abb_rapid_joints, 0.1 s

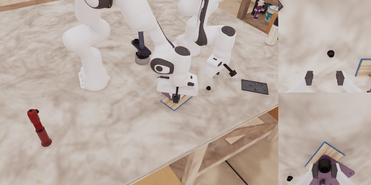R joints 12 18 22 137 -15 26 87, 467 -65 858, 1 1 -100, -64 -77 -1, 24. L joints 14 4 4 157 -1 19 34, 431 232 858, 0 0 -100, 25 -97 0, 46. Camera 1107 -635 1705, -63 34 -70, 48 88 0
T_ROB_R: MoveAbsJ [11.6,18.2,22.4,136.9,-15.1,26.2,86.8], vmax, fine, tool0;
T_ROB_R: g_MoveTo 24.1;
T_ROB_L: MoveAbsJ [14.3,4.0,4.5,157.4,-0.9,18.7,34.3], vmax, fine, tool0;
T_ROB_L: g_MoveTo 46.3;

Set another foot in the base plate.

T_ROB_R: MoveAbsJ [11.9,18.7,22.1,136.8,-15.5,25.9,87.1], vmax, fine, tool0;
T_ROB_R: g_MoveTo 14.5;
